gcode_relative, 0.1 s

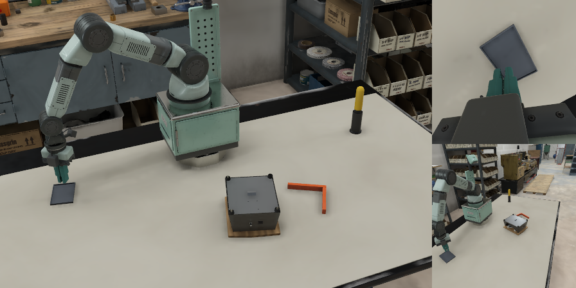R 67 -520 74, 0 0 -100, -56 -83 0, 6. Camera 1723 -533 1198, -79 28 -54, 35 94 -3

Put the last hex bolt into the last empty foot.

G91 G1 X13.2 Y5.8 Z17.7 A0.0 B0.0 C-2.3 S3.7
